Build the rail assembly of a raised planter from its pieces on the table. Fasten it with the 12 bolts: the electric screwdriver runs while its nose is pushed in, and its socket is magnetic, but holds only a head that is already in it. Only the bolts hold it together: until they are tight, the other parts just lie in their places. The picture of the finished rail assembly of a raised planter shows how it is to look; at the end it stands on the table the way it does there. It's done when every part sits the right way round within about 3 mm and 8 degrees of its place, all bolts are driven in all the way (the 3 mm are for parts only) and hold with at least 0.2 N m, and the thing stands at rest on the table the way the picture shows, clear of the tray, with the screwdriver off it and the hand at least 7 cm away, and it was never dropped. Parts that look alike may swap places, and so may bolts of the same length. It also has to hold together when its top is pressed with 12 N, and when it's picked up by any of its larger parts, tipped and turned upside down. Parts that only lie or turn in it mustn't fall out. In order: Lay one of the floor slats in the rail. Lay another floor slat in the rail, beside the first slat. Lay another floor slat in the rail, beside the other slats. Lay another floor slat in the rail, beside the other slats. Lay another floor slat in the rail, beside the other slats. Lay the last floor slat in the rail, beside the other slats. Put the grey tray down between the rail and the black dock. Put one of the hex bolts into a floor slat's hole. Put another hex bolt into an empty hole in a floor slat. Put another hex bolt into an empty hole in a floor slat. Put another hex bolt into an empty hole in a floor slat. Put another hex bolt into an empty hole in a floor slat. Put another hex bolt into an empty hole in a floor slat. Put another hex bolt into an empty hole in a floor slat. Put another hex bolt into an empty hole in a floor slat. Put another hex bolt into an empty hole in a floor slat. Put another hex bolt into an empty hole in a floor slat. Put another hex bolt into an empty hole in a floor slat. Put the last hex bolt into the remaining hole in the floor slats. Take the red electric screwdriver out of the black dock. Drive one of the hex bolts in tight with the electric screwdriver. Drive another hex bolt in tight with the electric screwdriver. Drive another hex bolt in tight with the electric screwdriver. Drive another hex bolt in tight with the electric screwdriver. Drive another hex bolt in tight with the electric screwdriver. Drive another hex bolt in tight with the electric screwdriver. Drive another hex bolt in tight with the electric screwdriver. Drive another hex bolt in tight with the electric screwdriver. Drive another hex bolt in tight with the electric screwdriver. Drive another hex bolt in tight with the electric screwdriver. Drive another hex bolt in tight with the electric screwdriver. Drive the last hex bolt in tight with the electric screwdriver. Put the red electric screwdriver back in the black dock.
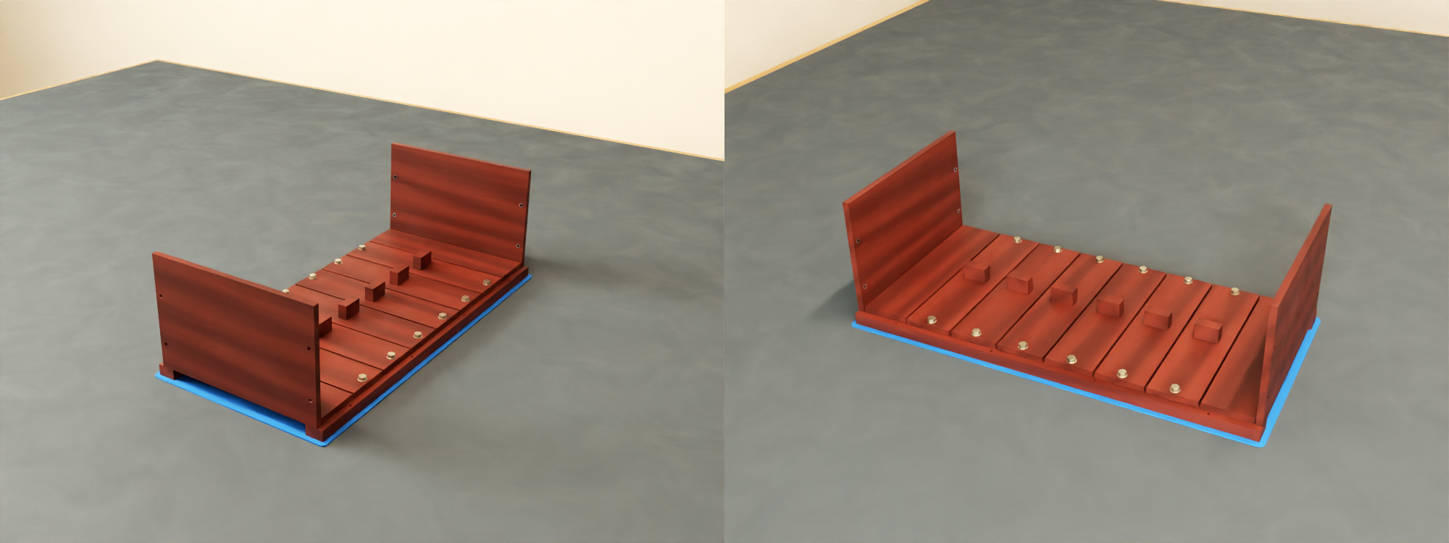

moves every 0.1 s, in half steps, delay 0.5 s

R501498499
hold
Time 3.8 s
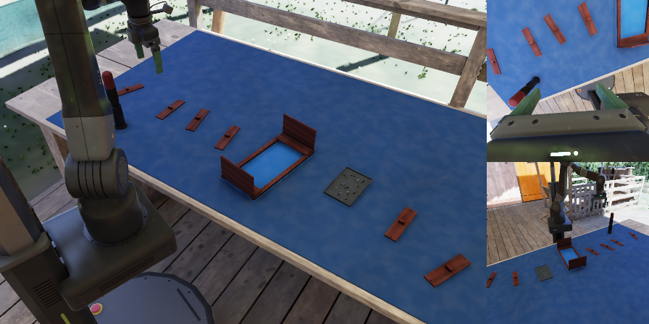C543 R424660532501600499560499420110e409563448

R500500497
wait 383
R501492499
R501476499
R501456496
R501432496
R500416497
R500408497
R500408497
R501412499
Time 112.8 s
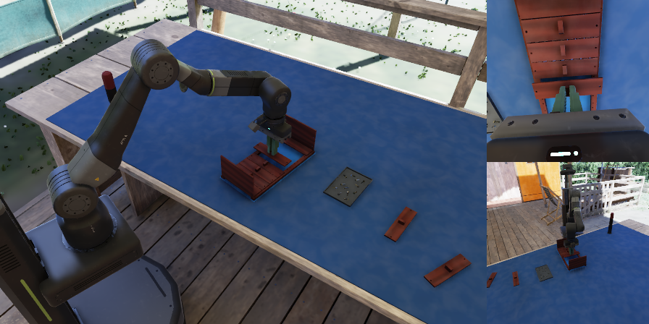C543 R521730503500600500429500571007e440630479

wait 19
R500500500
R499504501
R497506500501500501500
R497508500
R499510501
R499510501
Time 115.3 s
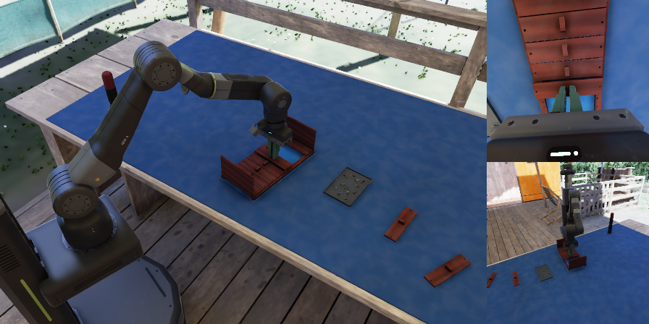C543 R521732503500600500430500571007e441631480

R499506501
R499502499
hold
hold
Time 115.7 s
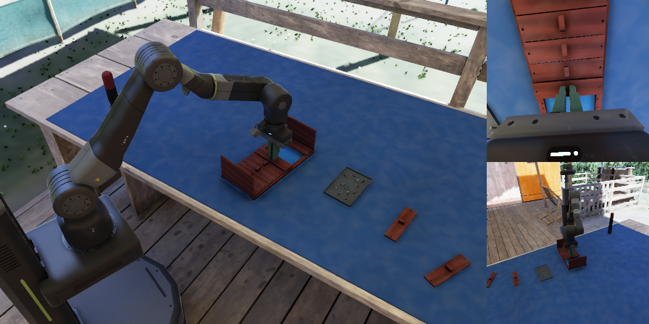C543 R521734503500600500430500571007e442632480

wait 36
R499502499500498500519
hold
hold
hold
hold
hold
R499492501
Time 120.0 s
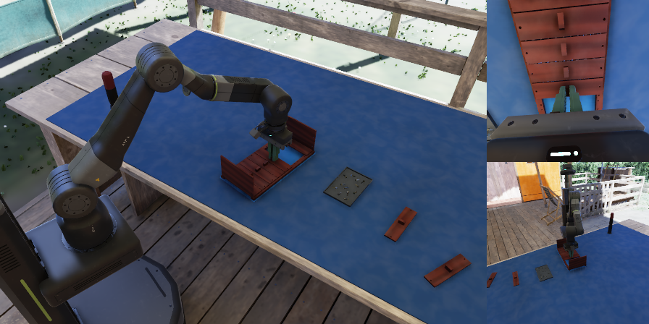C543 R521735503500600500430500571007e443633480

R499476501
R499458499
R499444499
R499440499
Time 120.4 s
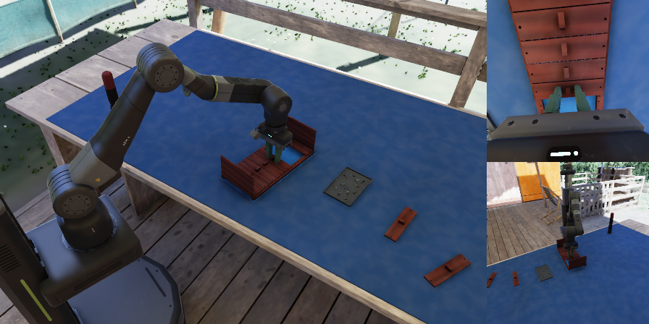C543 R521736503499600500429499571026e443633480

R497448500
R497466500
hold
hold
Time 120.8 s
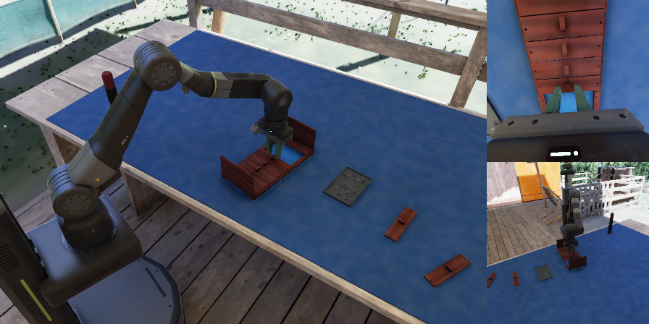C543 R521730503500600500429500571026e441631480

R497498500
hold
hold
B502495500
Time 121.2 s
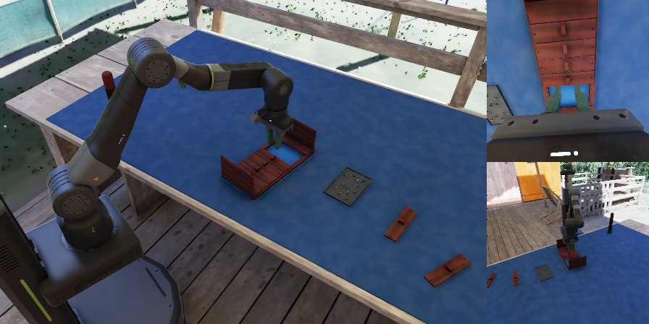C543 R521720503500600500429500571026e438628478

B505486500
B508475500
B511465500
B515457500
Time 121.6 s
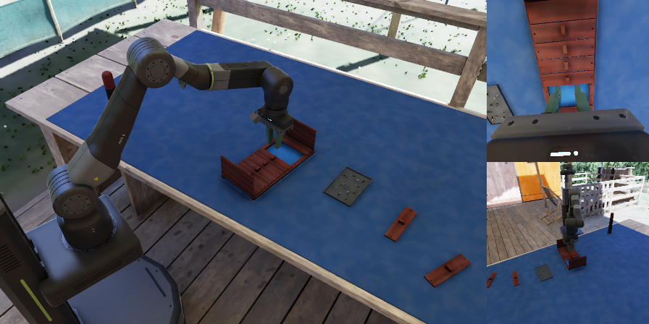C543 R521720504500600500429500571026e438628478

B517450500
B519444501
B520440501
B521438500
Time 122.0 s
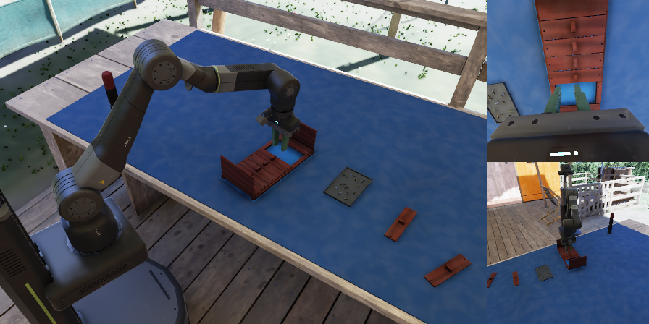C543 R527720499500600500429500571026e443628475

B521437500
B521438500
B520441500
B519445500
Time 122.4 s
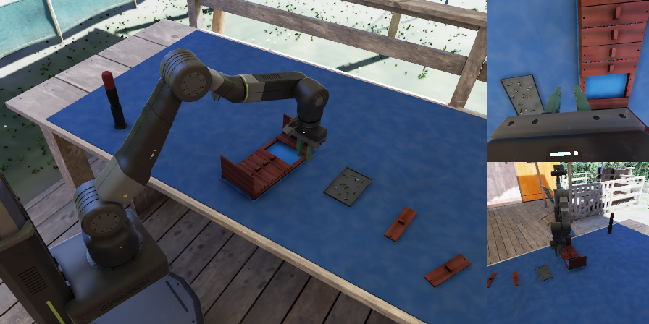C543 R547720486500600500429500571026e462628462

B517451500
B514458500
B511467500
B508477501
